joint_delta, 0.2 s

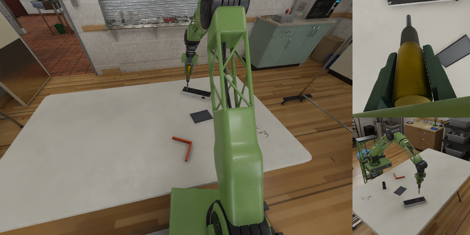R joints -8 44 79 3 65 16, 937 137 221, -14 3 -99, -16 -99 -1, 34. Torso joints 587. Base. Head 2 48. Camera 19 198 747, 67 2 -74, 3 -100 0

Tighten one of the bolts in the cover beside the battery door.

R491533431504535534490 B500500500
